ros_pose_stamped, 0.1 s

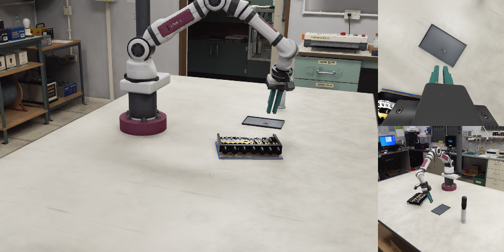R 437 150 77, -19 27 -94, 89 44 -5, 10. Camera 661 -1350 532, -32 89 -33, 94 34 1
pose: {position: {x: 0.4366, y: 0.1496, z: 0.0770}, orientation: {x: -0.523, y: -0.836, z: -0.065, w: 0.154}}
gripper: {position: 0.0100}

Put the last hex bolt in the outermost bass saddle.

pose: {position: {x: 0.4328, y: 0.1668, z: 0.0722}, orientation: {x: -0.396, y: -0.909, z: -0.057, w: 0.115}}
